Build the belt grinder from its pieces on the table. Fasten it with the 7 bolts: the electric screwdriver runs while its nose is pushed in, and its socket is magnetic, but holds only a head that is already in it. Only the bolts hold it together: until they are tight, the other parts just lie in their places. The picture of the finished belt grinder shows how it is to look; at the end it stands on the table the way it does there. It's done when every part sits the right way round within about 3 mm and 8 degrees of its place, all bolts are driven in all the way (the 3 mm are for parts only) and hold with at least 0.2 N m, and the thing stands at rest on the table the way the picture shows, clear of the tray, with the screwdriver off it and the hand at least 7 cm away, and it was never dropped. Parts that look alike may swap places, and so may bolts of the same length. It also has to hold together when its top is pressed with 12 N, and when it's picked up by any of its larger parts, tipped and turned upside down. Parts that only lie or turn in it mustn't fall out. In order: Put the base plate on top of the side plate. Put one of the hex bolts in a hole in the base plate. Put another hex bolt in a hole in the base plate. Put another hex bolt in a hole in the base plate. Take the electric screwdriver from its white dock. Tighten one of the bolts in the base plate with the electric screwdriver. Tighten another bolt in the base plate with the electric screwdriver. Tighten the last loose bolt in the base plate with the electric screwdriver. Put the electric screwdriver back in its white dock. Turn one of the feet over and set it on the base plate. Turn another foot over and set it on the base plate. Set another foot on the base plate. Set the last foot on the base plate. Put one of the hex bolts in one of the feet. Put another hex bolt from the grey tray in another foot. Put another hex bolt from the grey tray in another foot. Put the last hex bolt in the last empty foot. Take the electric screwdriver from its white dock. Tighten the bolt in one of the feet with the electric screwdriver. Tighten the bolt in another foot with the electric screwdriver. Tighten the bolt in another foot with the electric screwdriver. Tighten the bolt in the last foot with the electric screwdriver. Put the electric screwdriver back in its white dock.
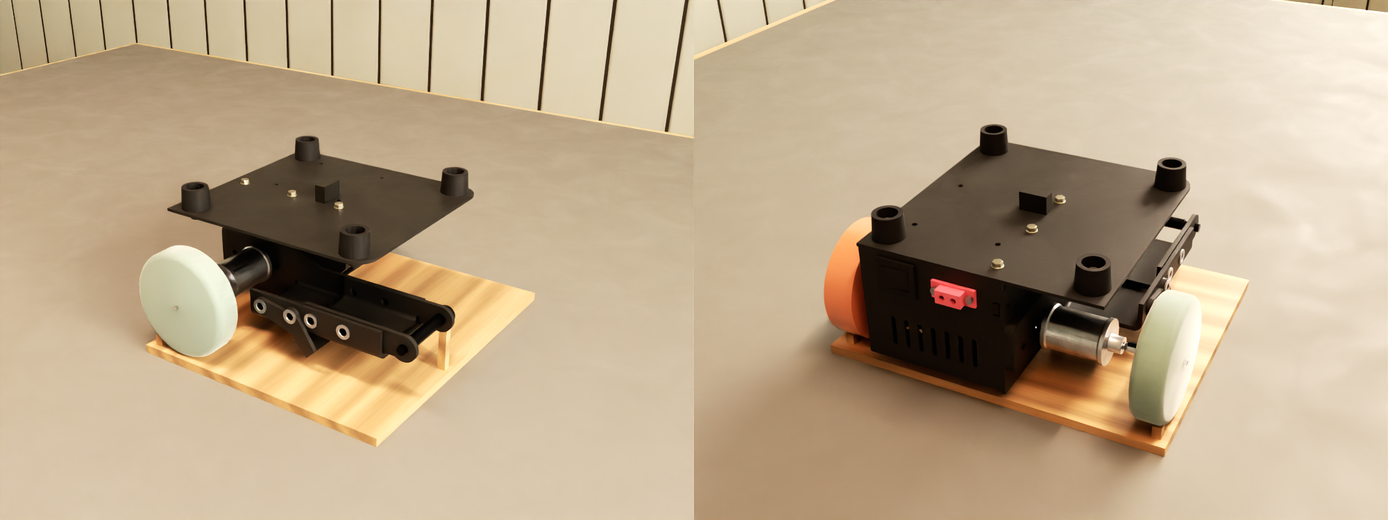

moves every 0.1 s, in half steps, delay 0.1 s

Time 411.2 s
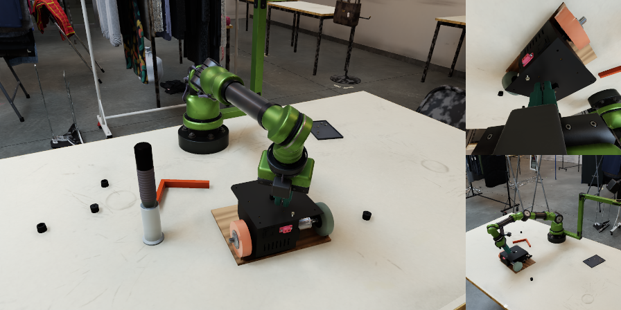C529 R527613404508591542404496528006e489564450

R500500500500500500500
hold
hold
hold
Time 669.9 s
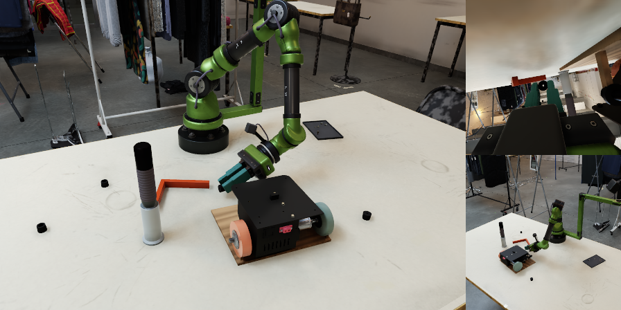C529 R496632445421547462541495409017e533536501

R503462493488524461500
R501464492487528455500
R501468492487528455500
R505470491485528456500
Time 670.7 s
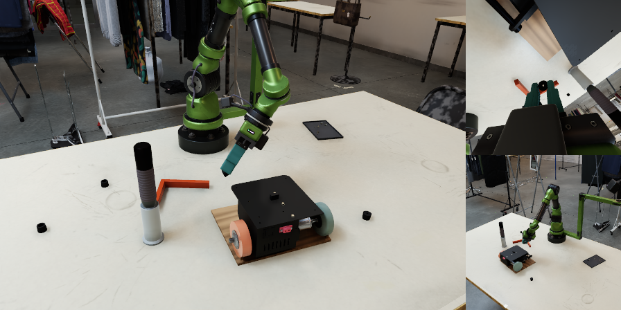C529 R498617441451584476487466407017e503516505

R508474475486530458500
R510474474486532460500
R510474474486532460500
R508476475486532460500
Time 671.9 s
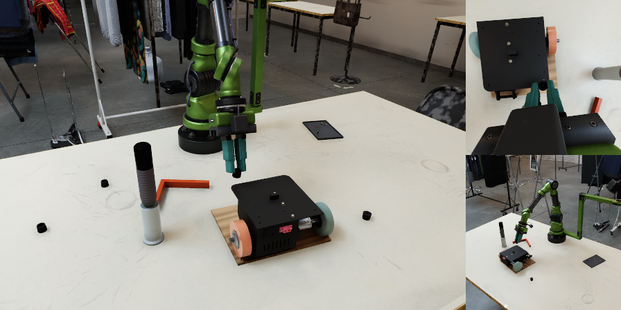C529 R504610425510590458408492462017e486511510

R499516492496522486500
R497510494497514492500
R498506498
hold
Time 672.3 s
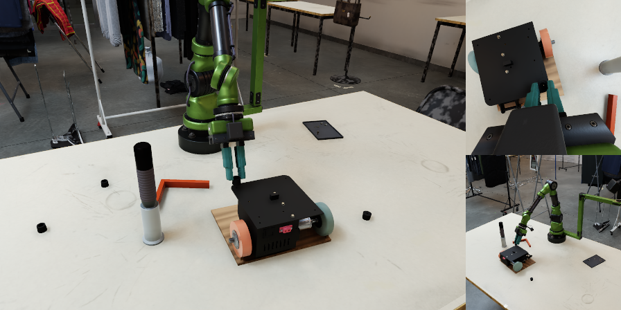C529 R504613423512588453403500476017e487511508

hold
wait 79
R502502500
R502506500
R500508500
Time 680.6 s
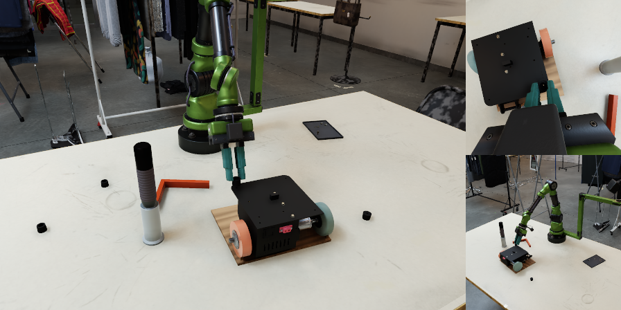C529 R504613423512588453403500475017e487511508

R498510500
R500508500
R502506500
hold
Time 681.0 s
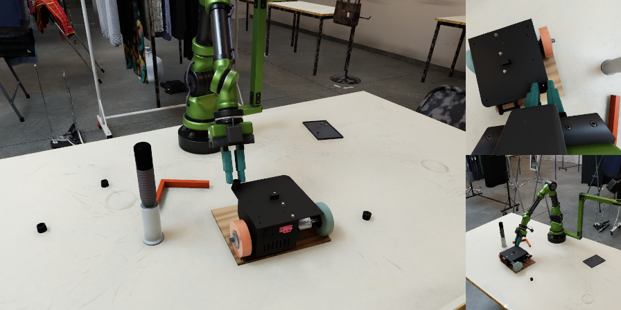C529 R504615423512588453403500475017e488512506

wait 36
R500502500
hold
hold
hold
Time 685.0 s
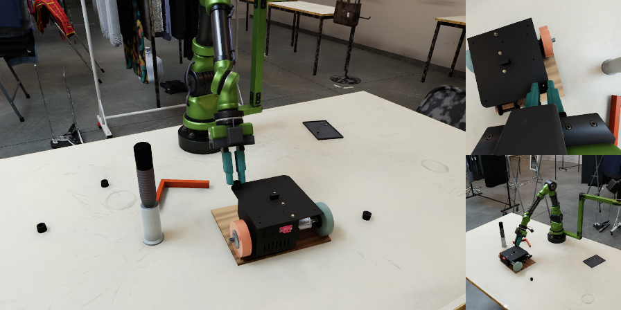C529 R504616423512588453403500475017e488512506

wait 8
R500500500500500500514
R500502500500500500513
hold
hold
hold
hold
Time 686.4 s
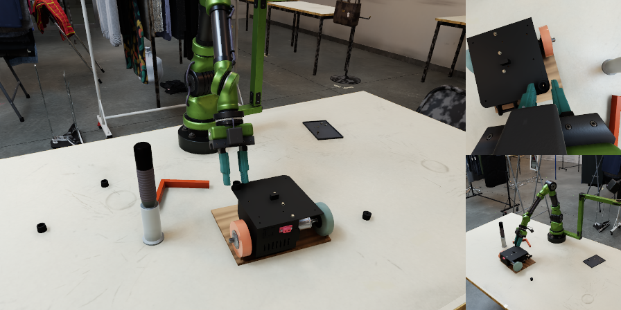C529 R504616423512588453403500475030e488512506

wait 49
R500498500
R500494500
R500488500
R498480500
R502474498502502500500
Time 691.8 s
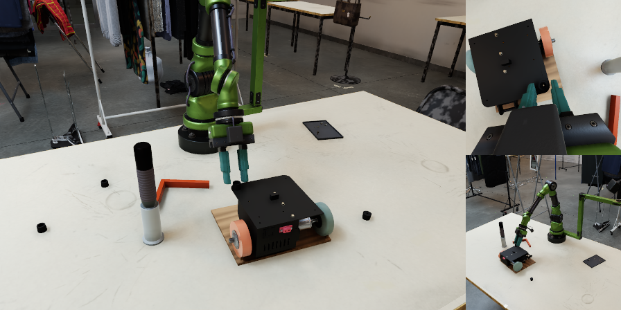C529 R504615423512588453403500475030e488512507

R508472497506504497500
R518474497512506496500
R534478495519510493500
R548484495529516490504
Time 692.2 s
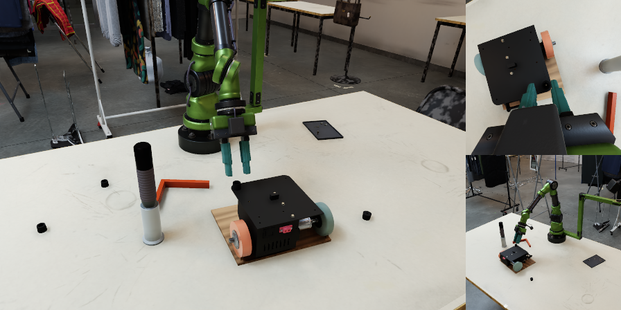C529 R506609423512589457403503478030e487511509

R560490497534520487500
R571492500540522486500
R577492501544522483500
R579492500544522481505
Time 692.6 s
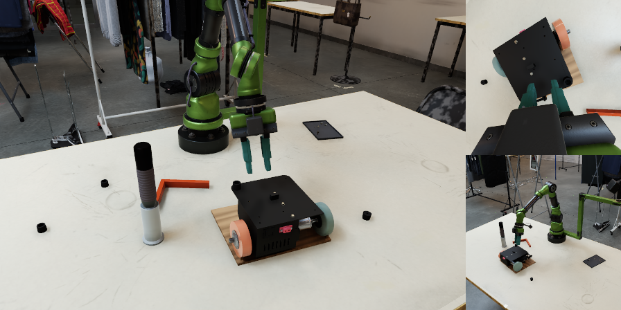C529 R516606422515596475401513492030e495514502

R579496502543522479500
R581500504543524479497
R581502502543524479500e536544444
R583508504541524480500
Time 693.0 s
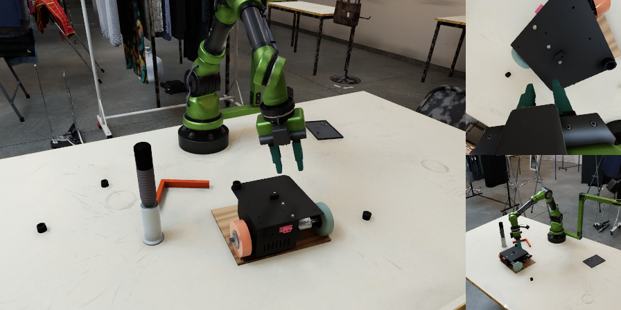C529 R536605422529596507406527519035e503522489

R584520506539528480500
R584530508538532484500
R584538506537534488500
R582546506533536491500
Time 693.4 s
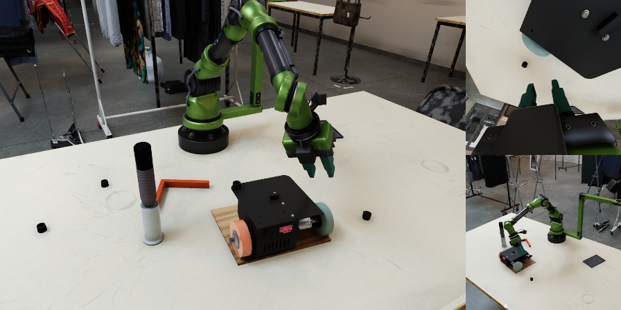C529 R554609423545585528416529547032e510532478

R574554511530540496504
R568558510528544498500
R559560503528546500500
R548556499526542500497
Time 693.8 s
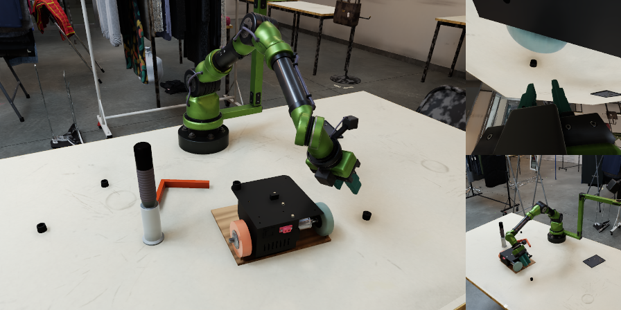C529 R569618425556576532433519571032e517542473

R536548495520538501500
R523536495514530502500
R516524496510520502507
R510514497506512501500
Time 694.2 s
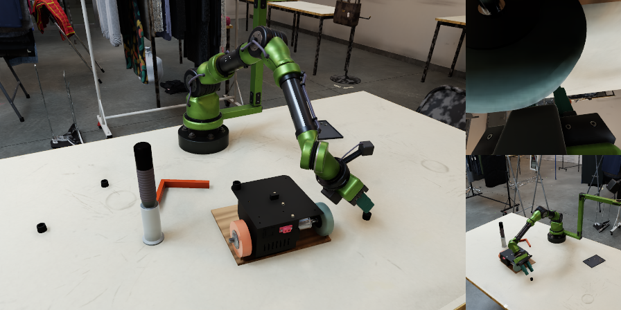C529 R579630424565571527459502591036e522548472

hold
hold
hold
hold
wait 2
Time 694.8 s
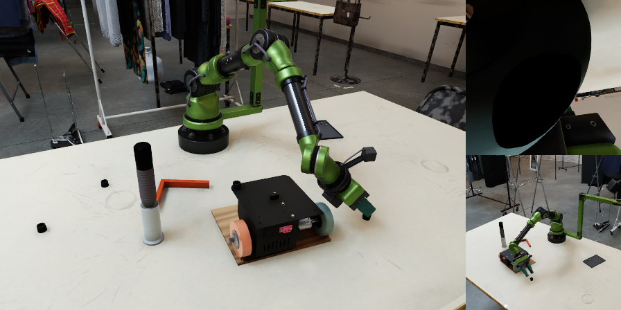C529 R581632424566570526464500593033e523550472

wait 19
R502502500
R504510501
R508520503
R513528504
R512526502
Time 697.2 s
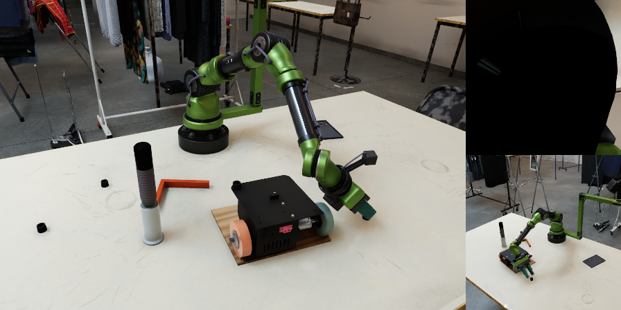C529 R582635424566570526464500593033e523551471

R508518501
R504510501
hold
hold
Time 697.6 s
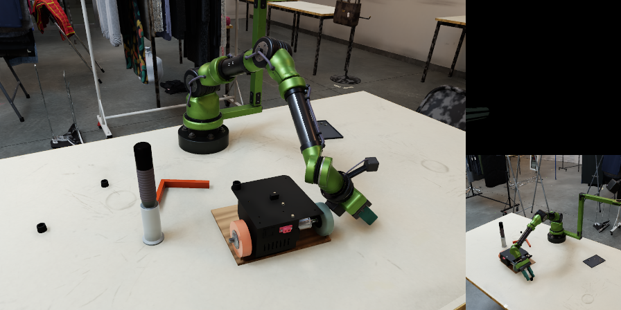C529 R584638425566570526464500593033e525554470

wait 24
R500500500500500500467
hold
hold
hold
hold
hold
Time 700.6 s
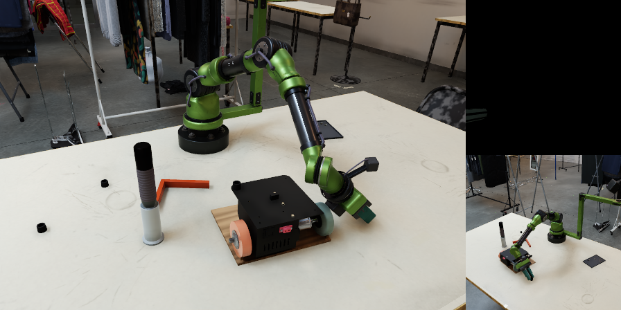C529 R584638425566570526464500593019e525554470

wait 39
R500496500
R498492502
R493484509501500504500
R488476514501500508500
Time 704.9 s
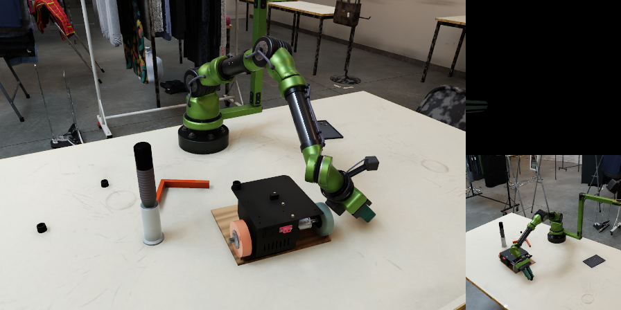C529 R583638425566570526464500593018e524553471

R478468526504500514500e504466530
R463462536507500521500
R450460546508498527500
R439462552509498533500
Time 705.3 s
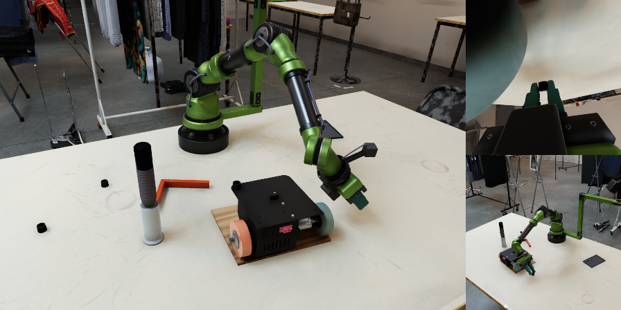C529 R578631430559576527465494593018e525545477

R429468551508500537500
R422474546506500542500
R421482540503496546500
R423488538501496548500
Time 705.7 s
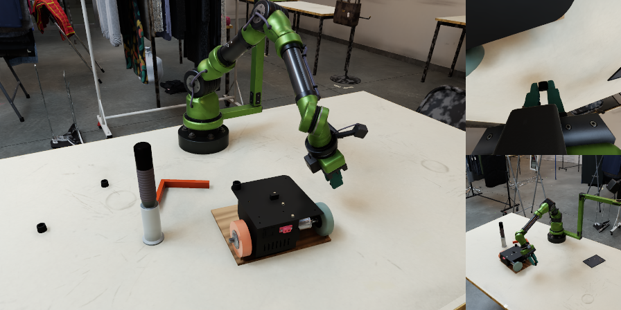C529 R563624441537587531468480593018e523535487

R422494536495496549500
R424498532489496550500
R427506525485496551500
R428512519483496551500e530506550
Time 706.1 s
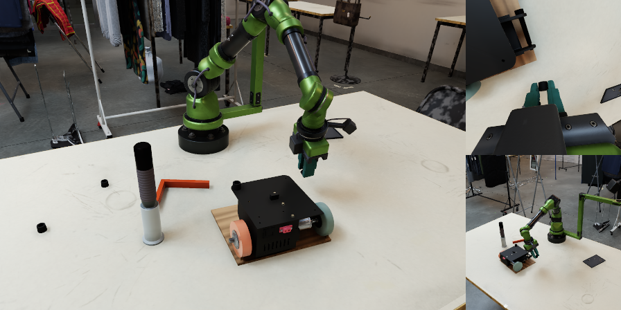C529 R547622449503596529475473593018e525530497

R429518515479496550500
R433524510475494548500
R436530505473494547500e533520544
R437532501470496543500e527520532
